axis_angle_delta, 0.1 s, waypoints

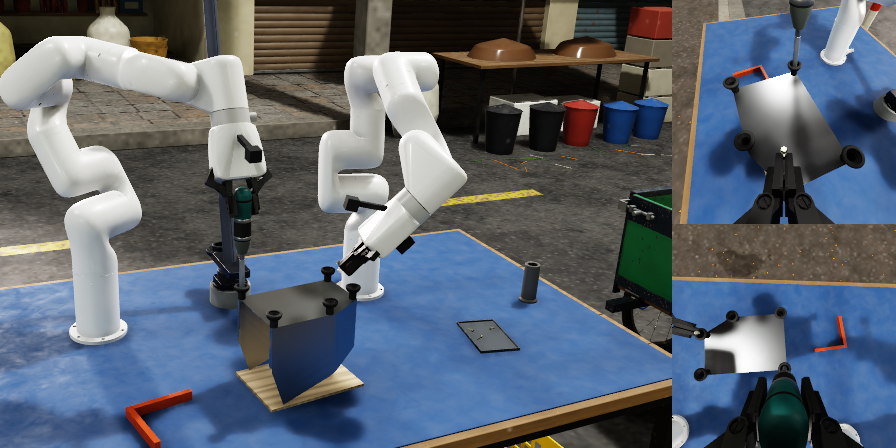R 353 -96 377, 39 2 -92, 4 -100 -1, 34. L 434 106 260, -19 -68 -71, -96 26 0, 2. Camera 1766 -600 882, -84 42 -34, 43 90 5

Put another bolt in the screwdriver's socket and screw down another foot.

right position: 0.0 0.0 0.0; rotation: 0.37 0.91 -0.20 0.2; gripper: 0.0
left position: -1.9 -7.8 -4.0; rotation: -0.78 0.01 0.63 0.8; gripper: 0.0
